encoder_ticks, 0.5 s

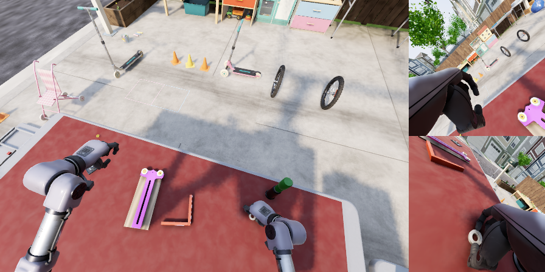R joints -21 4 109 28 -59 -43, 331 -226 759, 0 0 -100, 80 60 0, 16, tips 15 24 108, 23 66 109, 5 44 72, -11 40 64, -27 37 58. L joints 0 38 122 38 -64 -1, 509 359 1028, 26 0 -97, -91 35 -24, 9, tips 16 -29 108, 22 -63 110, 5 -43 74, -11 -40 66, -27 -37 59. Torso joints 528. Base. Head 0 58. Camera 229 0 1627, 53 0 -85, 0 -100 0
1812,2099,3288,2369,1377,1562,16,15,24,108,23,66,109,5,44,72,-11,40,64,-27,37,58,2049,2479,3433,2480,1324,2035,9,16,-29,108,22,-63,110,5,-43,74,-11,-40,66,-27,-37,59,528,0,0,2048,2047,2708

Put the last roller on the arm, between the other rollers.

1812,2099,3287,2369,1377,1560,0,16,27,107,23,62,108,5,44,66,-11,40,59,-27,38,54,2049,2479,3433,2480,1324,2035,9,16,-30,108,23,-63,110,5,-44,74,-11,-40,66,-27,-37,59,528,0,0,2048,2049,2708
